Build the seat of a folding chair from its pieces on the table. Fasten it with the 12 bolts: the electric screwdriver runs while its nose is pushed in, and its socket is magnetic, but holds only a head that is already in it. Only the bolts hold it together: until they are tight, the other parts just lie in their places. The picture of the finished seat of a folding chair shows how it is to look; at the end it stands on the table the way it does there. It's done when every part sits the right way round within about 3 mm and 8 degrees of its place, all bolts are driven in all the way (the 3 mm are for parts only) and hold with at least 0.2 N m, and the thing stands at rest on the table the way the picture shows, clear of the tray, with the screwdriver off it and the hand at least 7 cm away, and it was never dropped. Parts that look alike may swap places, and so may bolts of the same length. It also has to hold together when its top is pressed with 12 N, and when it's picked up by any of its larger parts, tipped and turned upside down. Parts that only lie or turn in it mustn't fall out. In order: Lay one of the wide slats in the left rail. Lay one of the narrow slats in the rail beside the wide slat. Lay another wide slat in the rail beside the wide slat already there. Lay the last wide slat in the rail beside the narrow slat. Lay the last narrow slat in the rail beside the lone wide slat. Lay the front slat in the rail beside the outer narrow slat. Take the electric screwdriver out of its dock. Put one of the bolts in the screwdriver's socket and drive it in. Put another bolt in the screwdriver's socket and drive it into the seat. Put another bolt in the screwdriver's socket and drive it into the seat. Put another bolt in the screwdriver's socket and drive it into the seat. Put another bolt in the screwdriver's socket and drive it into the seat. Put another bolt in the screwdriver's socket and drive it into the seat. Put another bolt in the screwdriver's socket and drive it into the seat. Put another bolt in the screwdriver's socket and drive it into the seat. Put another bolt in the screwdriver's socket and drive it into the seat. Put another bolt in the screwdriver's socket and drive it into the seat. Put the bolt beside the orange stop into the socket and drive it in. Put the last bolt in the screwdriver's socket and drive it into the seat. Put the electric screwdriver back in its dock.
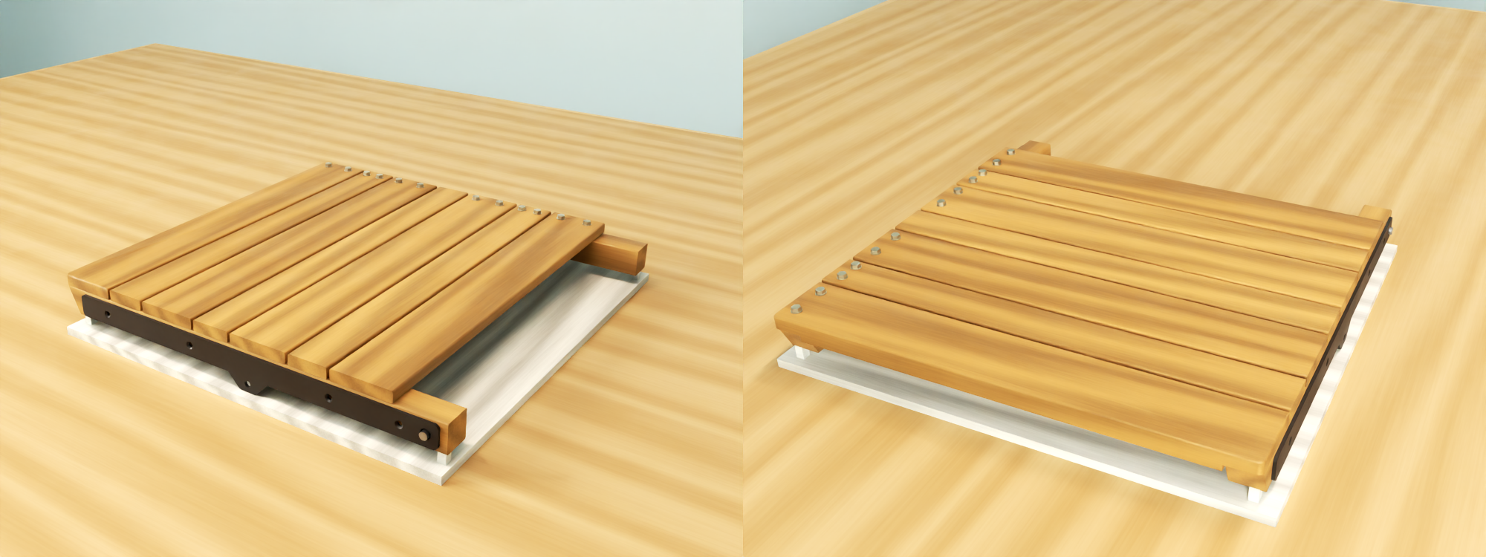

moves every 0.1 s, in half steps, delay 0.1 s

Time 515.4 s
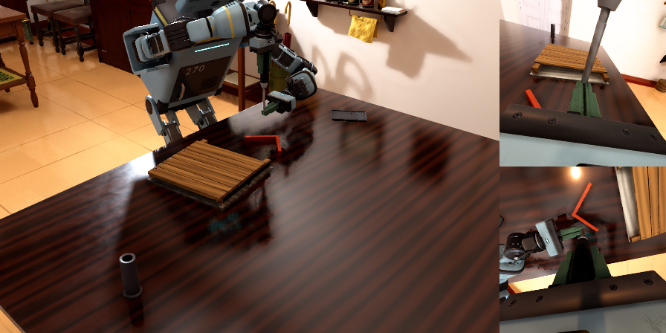C530 R509661704500600499434499425029e435623688 L509702703434514426425501566002e558702820

hold
hold
hold
hold
hold
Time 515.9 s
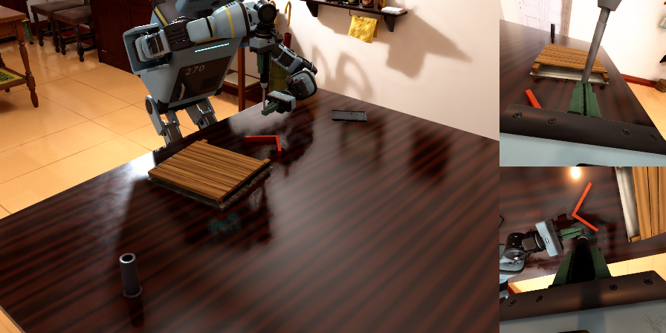C530 R509661704500600499434499425029e435623689 L509702703434514426425501566002e558702820

hold
hold
hold
hold
hold
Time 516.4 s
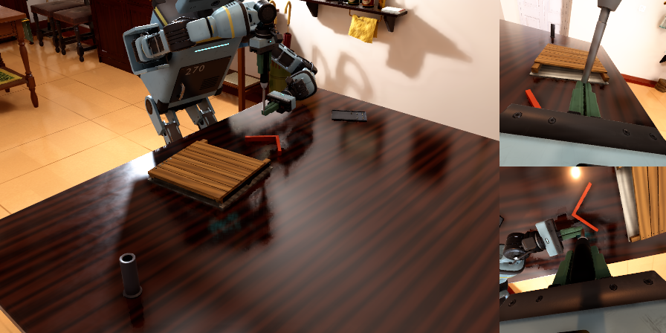C530 R509661704500600499434499425029e435623689 L509702703434514426425501566002e558702820

hold
hold
hold
hold
hold
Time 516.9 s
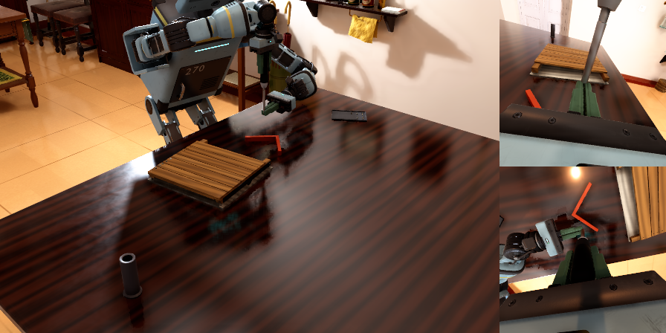C530 R509661704500600499434499425029e435623688 L509702703434514426425501566002e558702820

hold
hold
hold
hold
hold
